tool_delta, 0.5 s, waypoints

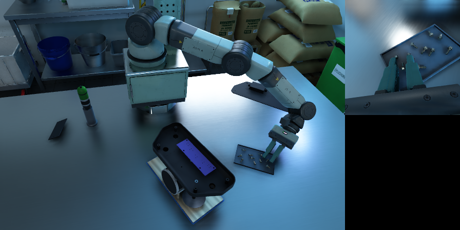R 379 735 536, -57 57 -59, -72 0 70, 18. Camera 1517, 1 69 72, 100 -2 0

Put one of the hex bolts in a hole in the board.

R510500493500500500482
